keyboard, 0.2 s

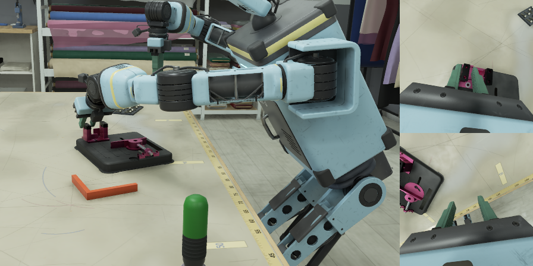R -139 267 1688, 0 100 1, 16 -1 99, 52. L -342 403 1468, -37 71 59, 85 0 53, 26. Base. Camera 488, 1 28 96, 100 -4 0

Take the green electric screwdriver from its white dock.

L> d5 r9 s6
